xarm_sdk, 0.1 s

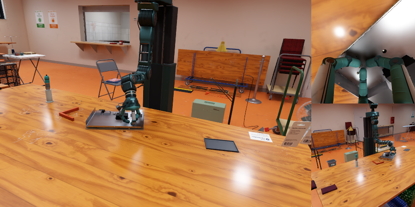R 420 124 14, 0 0 -100, -63 -78 0, 15, tips 0 -16 137, 14 8 137, -14 8 136. Base. Camera 1225 714 494, -83 -45 -34, -49 87 5
arm.set_servo_cartesian([420.3, 123.9, 14.0, 180.0, -0.1, -39.1])
arm.set_gripper_position(87)
arm.move_thumb(0.0, -16.0, 136.7)
arm.move_index(13.9, 8.0, 136.6)
arm.move_middle(-13.6, 7.8, 136.2)
base.move(0.0, 0.0, 0.0)

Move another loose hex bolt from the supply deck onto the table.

arm.set_servo_cartesian([420.3, 123.9, 11.9, 180.0, -0.1, -39.2])
arm.set_gripper_position(88)
arm.move_thumb(0.0, -15.9, 136.6)
arm.move_index(14.4, 8.4, 136.4)
arm.move_middle(-13.2, 8.2, 136.2)
